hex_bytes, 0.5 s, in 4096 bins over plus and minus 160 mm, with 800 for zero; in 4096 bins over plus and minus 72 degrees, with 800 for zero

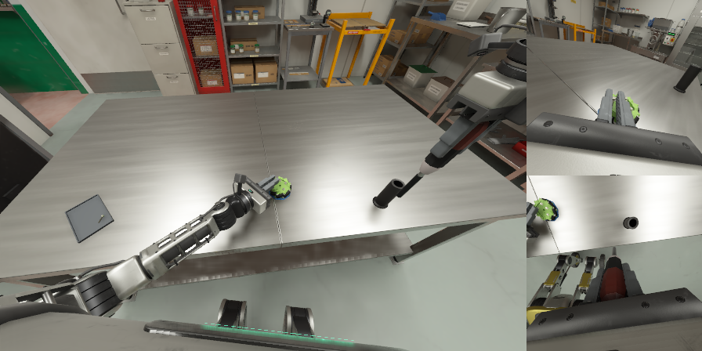R 335 210 241, 0 100 0, 98 0 22, 30. L 35 465 369, 70 13 70, 71 0 -71, 8. Base. Head 5 50. Camera 522, 0 77 64, 100 0 0

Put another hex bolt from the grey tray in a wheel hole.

800800800800800800D237EC8077FE800800800FFF800800800800800
